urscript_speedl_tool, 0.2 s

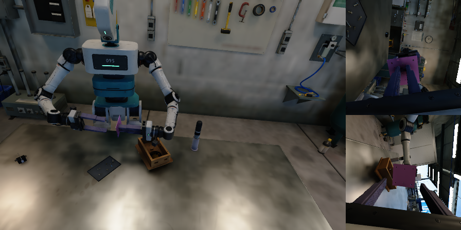R -315 664 837, 99 12 -1, 11 -94 -33, 100. L -221 673 833, -100 -1 4, 0 -96 -27, 17. Base. Camera 855, 5 56 83, 100 -9 0

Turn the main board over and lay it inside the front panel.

speedl(in_tool([-0.086, -0.018, -0.173, 0.66, -0.11, -0.38]), a=5) # right
rq_move(56) # right
speedl(in_tool([0.018, -0.030, -0.078, 0.68, 0.07, 0.59]), a=5) # left
rq_move(255) # left
set_base([0.000, 0.000, 0.00])
